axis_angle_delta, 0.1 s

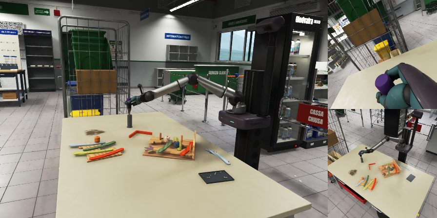R 762 -491 207, 83 -32 -46, -36 -93 0, 5, tips 15 40 122, 23 59 124, 6 60 124, -10 43 56, -22 42 51. Base. Camera 1220 1292 573, -40 -89 -22, -92 40 3

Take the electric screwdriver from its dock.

position: -0.1 0.0 4.3; rotation: -0.13 0.97 0.22 0.2; gripper: 0.0; thumb: 0.2 0.8 -0.2; index: -0.1 -0.4 -0.1; middle: 0.0 -0.2 -0.1; ring: 0.0 0.0 0.0; little: 0.0 0.0 0.0
base: 0.0 0.0 0.0
